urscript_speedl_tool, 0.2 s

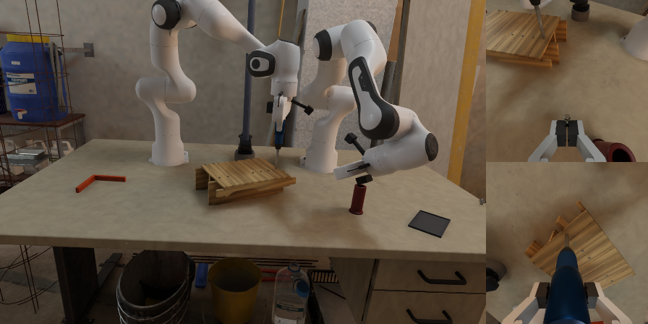R 146 249 1104, 0 100 0, -26 0 -97, 36. L 345 357 960, -53 53 67, 78 -1 63, 2. Camera 515, 2 33 94, 100 -5 0

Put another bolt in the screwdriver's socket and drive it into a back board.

speedl(in_tool([0.001, 0.000, 0.000, 0.00, 0.00, 0.00]), a=5) # right
rq_move(169) # right
speedl(in_tool([0.038, -0.113, 0.079, 1.05, 0.40, -0.57]), a=5) # left
rq_move(255) # left
